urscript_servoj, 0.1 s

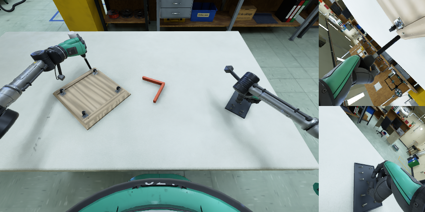R joints 31 52 -45 95 14 -89 101, 491 -402 26, 3 -7 -100, 39 -92 8, 2, tips 18 34 106, 19 60 108, 7 43 74, -10 40 66, -21 39 60. L joints 56 37 -45 38 -30 30 -13, 758 406 164, 96 26 -10, -25 96 15, 0, tips 35 -64 102, 20 -37 68, 6 -36 68, -9 -32 63, -22 -31 61. Torso joints 280. Base. Head 0 52. Camera 112 0 561, 54 0 -84, 0 -100 0
servoj([0.5406, 0.9111, -0.7777, 1.6589, 0.2477, -1.5504, 1.7590]) # right
rq_move(249) # right
set_thumb([0.018, 0.034, 0.106]) # right
set_index([0.019, 0.060, 0.108]) # right
set_middle([0.007, 0.043, 0.074]) # right
set_ring([-0.010, 0.040, 0.066]) # right
set_little([-0.021, 0.039, 0.060]) # right
servoj([0.9733, 0.6543, -0.7776, 0.6593, -0.5156, 0.5194, -0.2282]) # left
rq_move(255) # left
set_thumb([0.035, -0.064, 0.102]) # left
set_index([0.020, -0.037, 0.068]) # left
set_middle([0.006, -0.036, 0.068]) # left
set_ring([-0.009, -0.032, 0.063]) # left
set_little([-0.022, -0.031, 0.061]) # left
set_torso([0.280])
set_base([0.000, 0.000, 0.0000])
set_head([0.0012, 0.9076])

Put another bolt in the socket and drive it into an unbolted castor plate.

servoj([0.5132, 1.0201, -0.8140, 1.7272, 0.2786, -1.3651, 1.6497]) # right
rq_move(250) # right
set_middle([0.007, 0.043, 0.075]) # right
servoj([0.9746, 0.6546, -0.7828, 0.6582, -0.5173, 0.5182, -0.2206]) # left
set_thumb([0.035, -0.066, 0.102]) # left
set_index([0.020, -0.046, 0.057]) # left
set_middle([0.005, -0.044, 0.060]) # left
set_ring([-0.009, -0.041, 0.054]) # left
set_little([-0.022, -0.039, 0.048]) # left
set_torso([0.282])
set_base([0.000, 0.000, -0.0001])
set_head([0.0027, 0.9076])
